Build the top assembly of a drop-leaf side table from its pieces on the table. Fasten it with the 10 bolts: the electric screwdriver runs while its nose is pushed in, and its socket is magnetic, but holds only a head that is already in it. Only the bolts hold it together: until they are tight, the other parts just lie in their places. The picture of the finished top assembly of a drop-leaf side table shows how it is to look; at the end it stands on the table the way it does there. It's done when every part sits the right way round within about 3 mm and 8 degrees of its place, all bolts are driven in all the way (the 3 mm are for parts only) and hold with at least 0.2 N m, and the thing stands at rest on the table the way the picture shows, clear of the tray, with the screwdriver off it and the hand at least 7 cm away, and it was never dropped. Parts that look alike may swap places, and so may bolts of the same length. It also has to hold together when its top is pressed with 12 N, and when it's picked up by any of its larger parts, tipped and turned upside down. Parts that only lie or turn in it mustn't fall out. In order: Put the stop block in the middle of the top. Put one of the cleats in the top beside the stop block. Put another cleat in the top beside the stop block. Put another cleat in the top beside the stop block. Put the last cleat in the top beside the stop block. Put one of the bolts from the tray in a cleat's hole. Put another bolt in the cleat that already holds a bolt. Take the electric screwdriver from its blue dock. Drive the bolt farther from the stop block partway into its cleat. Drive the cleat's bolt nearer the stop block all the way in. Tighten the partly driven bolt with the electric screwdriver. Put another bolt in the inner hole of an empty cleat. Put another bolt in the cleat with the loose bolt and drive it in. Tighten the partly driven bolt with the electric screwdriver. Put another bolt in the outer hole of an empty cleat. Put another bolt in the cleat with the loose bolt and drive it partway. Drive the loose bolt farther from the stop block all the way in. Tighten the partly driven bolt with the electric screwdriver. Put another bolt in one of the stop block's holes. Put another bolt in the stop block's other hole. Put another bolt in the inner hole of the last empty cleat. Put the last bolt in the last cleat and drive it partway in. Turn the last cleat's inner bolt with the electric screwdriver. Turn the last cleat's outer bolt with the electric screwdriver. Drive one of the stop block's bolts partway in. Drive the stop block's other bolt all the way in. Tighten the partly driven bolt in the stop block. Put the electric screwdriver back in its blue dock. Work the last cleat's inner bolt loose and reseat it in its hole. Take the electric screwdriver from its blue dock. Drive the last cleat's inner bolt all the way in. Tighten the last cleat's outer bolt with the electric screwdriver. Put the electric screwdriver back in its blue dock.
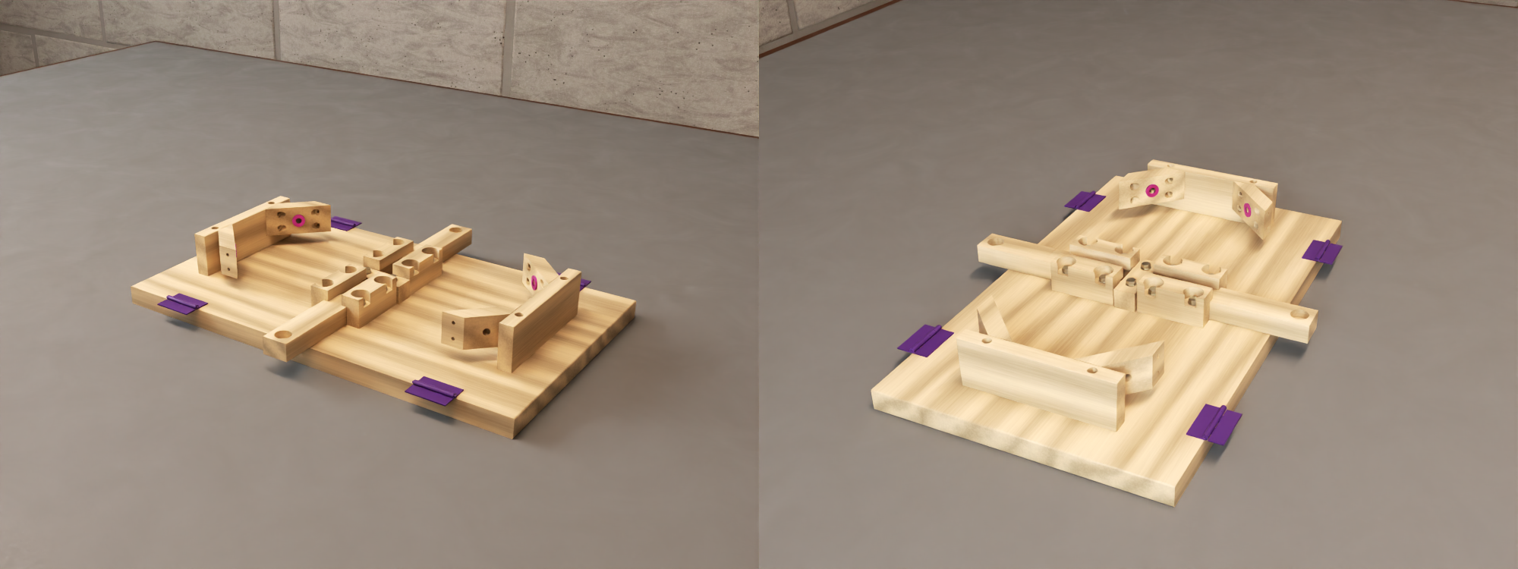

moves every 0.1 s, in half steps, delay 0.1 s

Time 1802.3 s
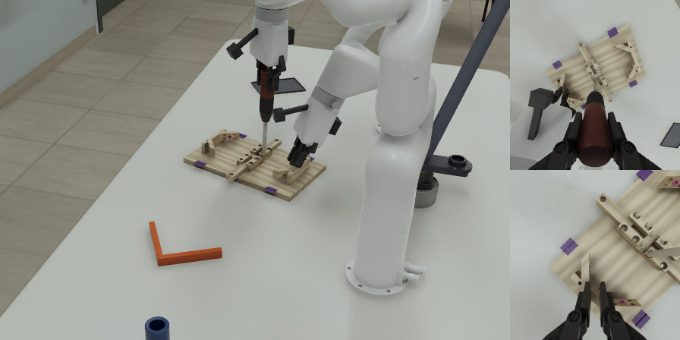C531 R533708613463593492478500598012e619588659 L514668632500600502451498587034e560585537

hold
L502500499
L502502499
L504506499
L503512497
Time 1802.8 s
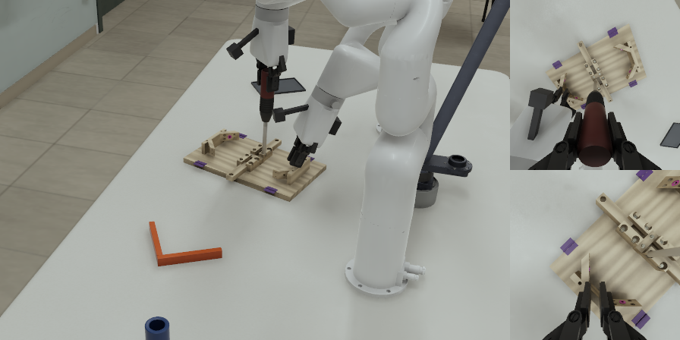C531 R533708613463593492478500598012e619588659 L514668632499600502451498587034e560585537

L503516497499500498500
L503516497
L503516497
hold
hold
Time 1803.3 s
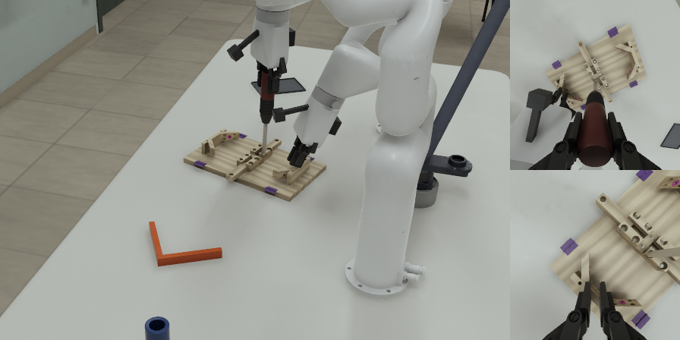C531 R533708613463593492478500598012e619588659 L515669632499600502450498587034e560585537

hold
L503514497
hold
hold
hold
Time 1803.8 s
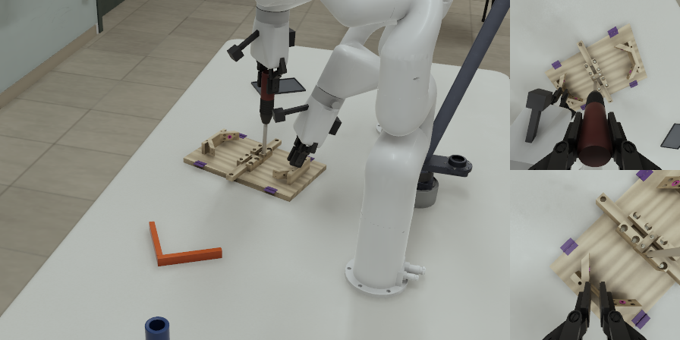C531 R533708613463593492478500598012e619588659 L515669632499600502450498587034e560585537

hold
hold
hold
hold
hold
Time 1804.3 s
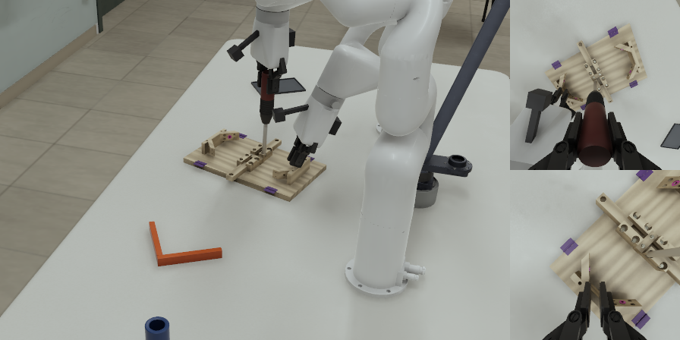C531 R533708613463593492478500598012e619588659 L515669632499600502450498587034e560585537

hold
hold
L503514495
hold
hold
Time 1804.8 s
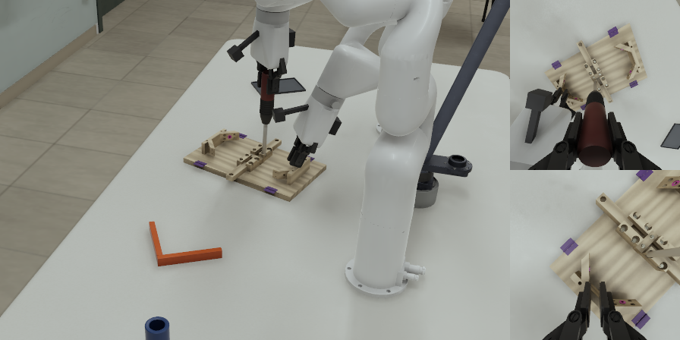C531 R533708613463593492478500598012e619588659 L515669632499600502450498587034e560584537

hold
hold
L503514497
hold
hold
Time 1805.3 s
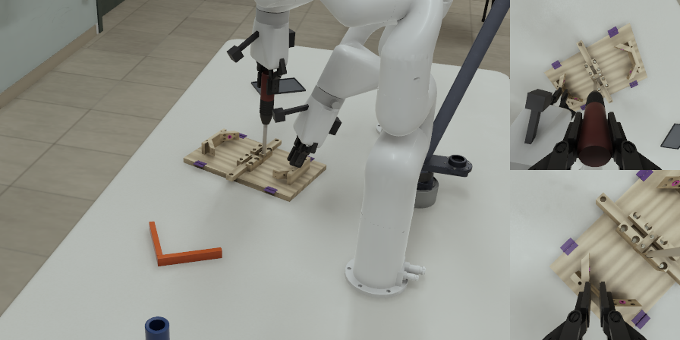C531 R533708613463593492478500598012e619588659 L515669632499600502450498587034e560585537

hold
hold
hold
hold
hold
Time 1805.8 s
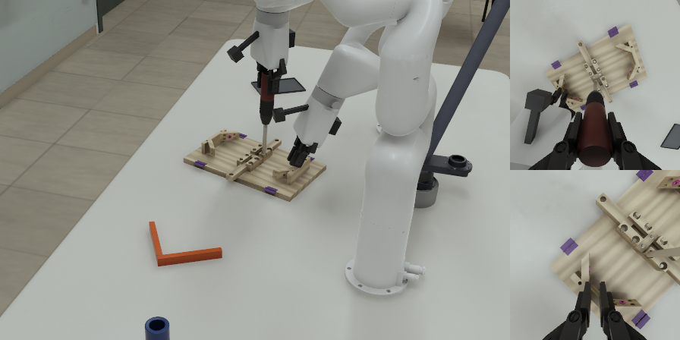C531 R533708613463593492478500598012e619588659 L515669632499600502450498587034e560585537

hold
hold
hold
hold
hold
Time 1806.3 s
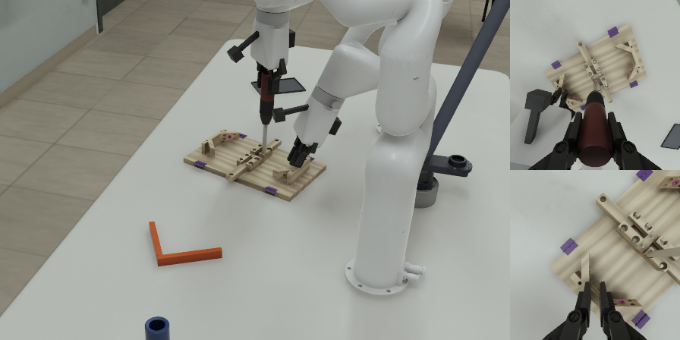C531 R533708613463593492478500598012e619588659 L515669632499600502450498587034e560585537

hold
L503510497
L505506496
L505502496
L504500499
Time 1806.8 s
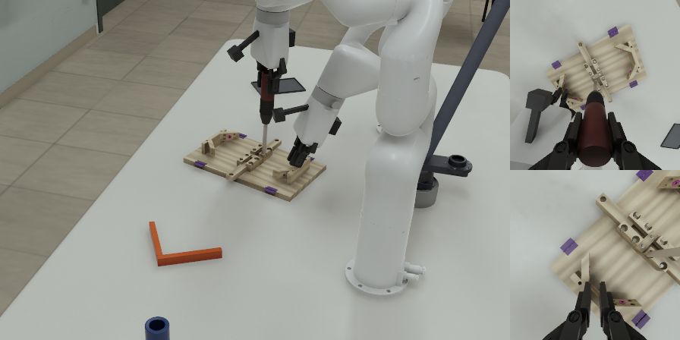C531 R533708613463593492478500598012e619588659 L515669632499600502450498587034e561584537

L502500499
hold
L502500499
L502496499
L502494499
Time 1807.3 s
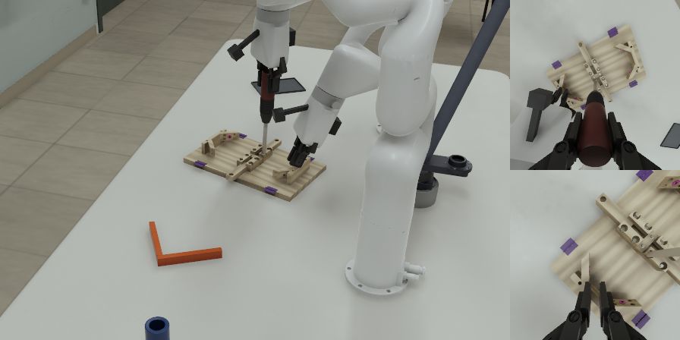C531 R533708613463593492478500598012e619588659 L515668632499600502450498587034e561584537

L503490501
L503484501
L503478501
L501478504
L502480506
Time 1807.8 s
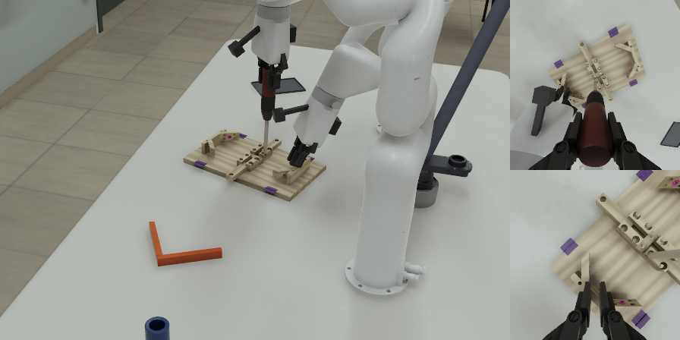C531 R533708613463593492478500598012e619588659 L515665632500600501451499587034e561584537

L503484516
L510492531497500499500
R502508506 L513498534
L510500524
L502498514
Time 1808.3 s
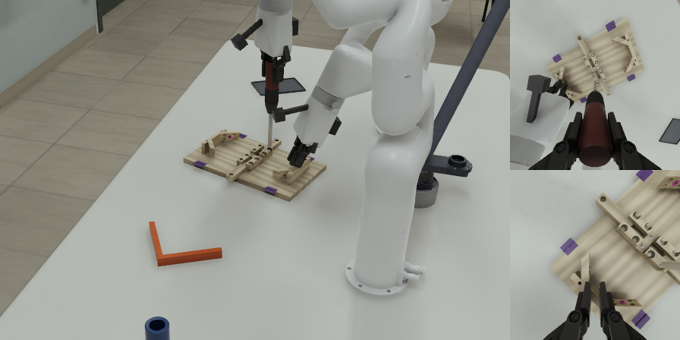C531 R533708614463593492478500598011e619588659 L517664638501600500450501587034e556586540

hold
L501498502
hold
hold
hold
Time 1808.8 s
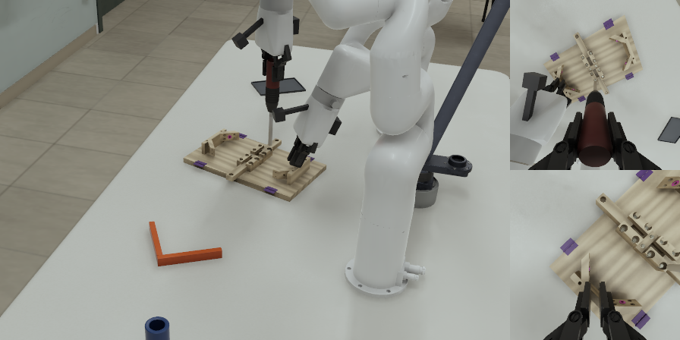C531 R533708614463592491478500598011e619588659 L518664638501600500451500587034e555586540

hold
hold
hold
hold
hold
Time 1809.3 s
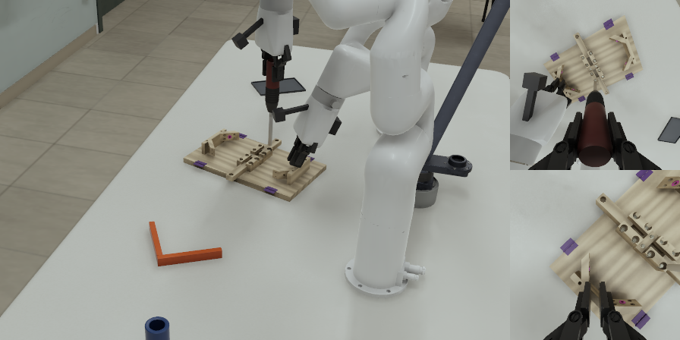C531 R533708614463592491478500598011e619588659 L518664638501600500450500587034e555586540

hold
hold
hold
hold
hold
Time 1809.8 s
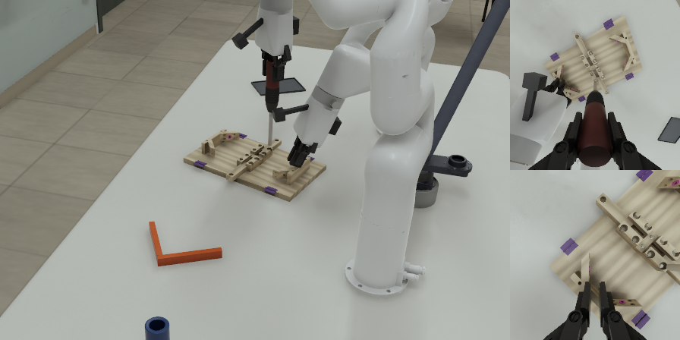C531 R533708614463592491478500598011e619588659 L517664638501600500450500587034e555586540

hold
hold
hold
hold
hold
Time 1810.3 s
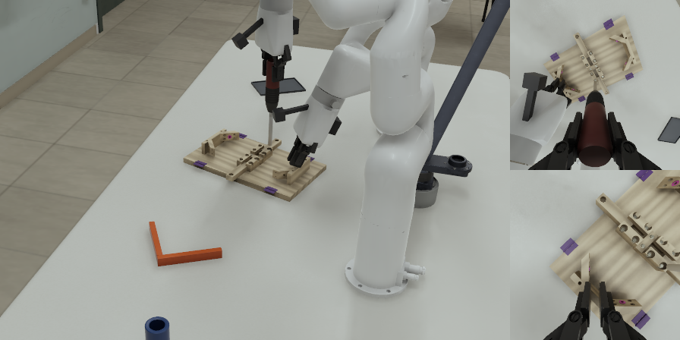C531 R533708614463592491478500598011e619588659 L517664638501600500450500587034e555586540

hold
hold
hold
hold
hold
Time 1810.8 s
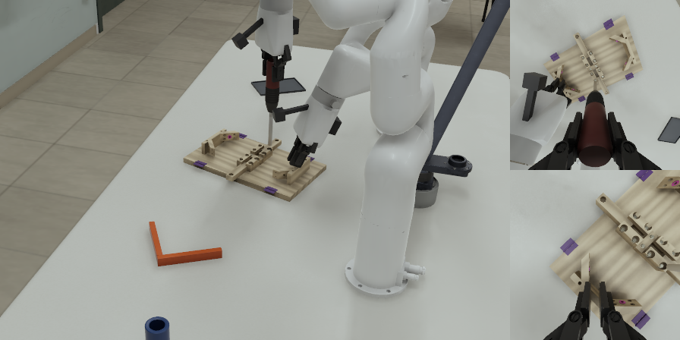C531 R533708614463592491478500598011e619588659 L517664638501600500450500587034e555586540

hold
hold
hold
hold
hold
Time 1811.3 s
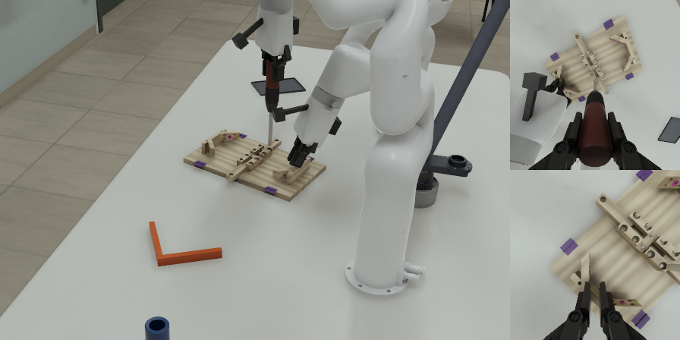C531 R533708614463592491478500598011e619588659 L517664638501600500450500587034e555586540

hold
hold
hold
hold
hold
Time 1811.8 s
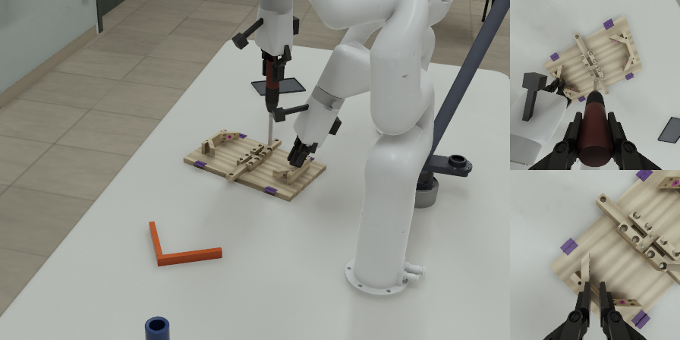C531 R533708614463592491478500598011e619588659 L517664638501600500450500587034e555586540

hold
hold
hold
hold
hold
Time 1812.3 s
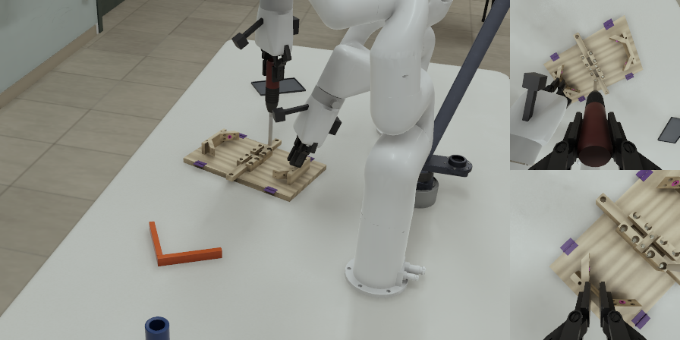C531 R533708614463592491478500598011e619588659 L517664638501600500450500587034e555586540

hold
hold
hold
hold
hold
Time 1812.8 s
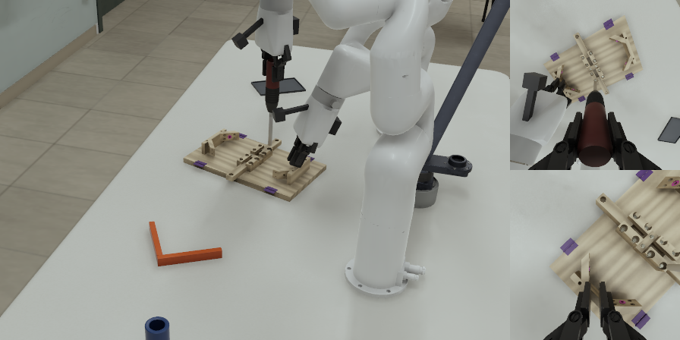C531 R533708614463592491478500598011e619588659 L517664638501600500450500587034e555586540

hold
hold
hold
hold
hold
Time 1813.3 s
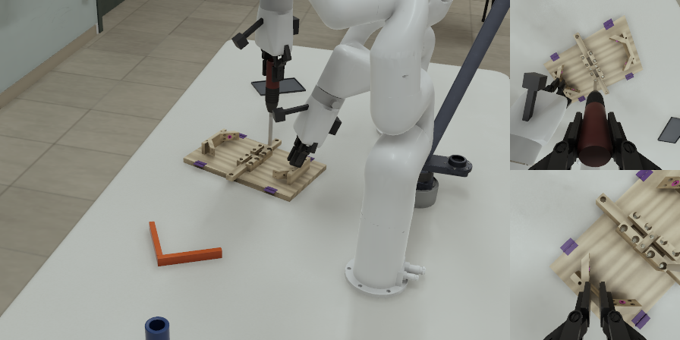C531 R533708614463592491478500598011e619588659 L517664638501600500450500587034e555586540

hold
hold
hold
hold
hold
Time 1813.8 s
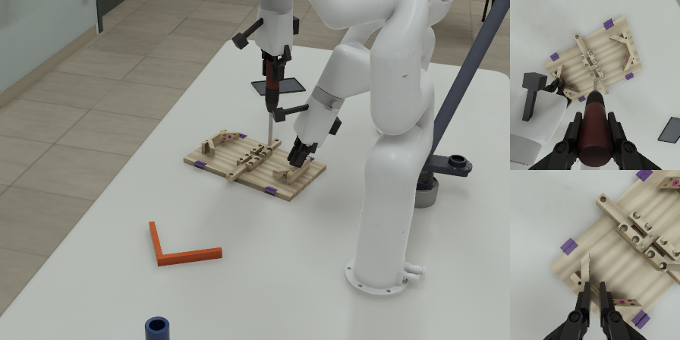C531 R533708614463592491478500598011e619588659 L517664638501600500450500587034e555586540

hold
hold
hold
hold
hold
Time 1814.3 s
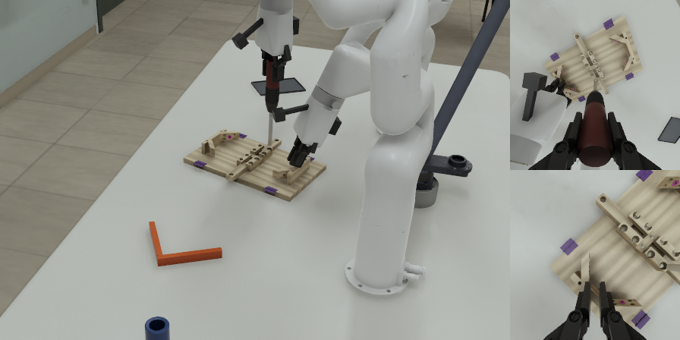C531 R533708614463592491478500598011e619588659 L517664638501600500450500587034e555586540

hold
hold
hold
hold
hold
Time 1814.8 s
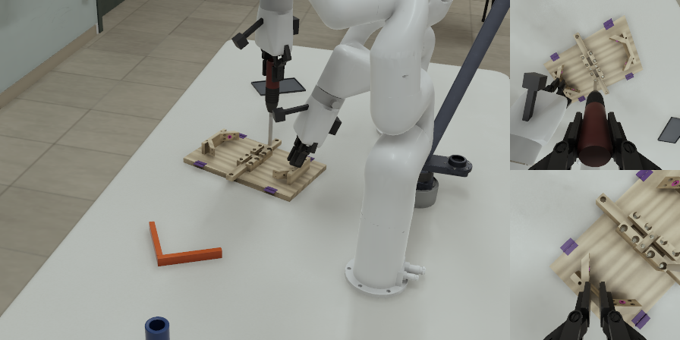C531 R533708614463592491478500598011e619588659 L517664638501600500450500587034e555586540

hold
hold
L500500500
R502510506 L500502500
L500508500
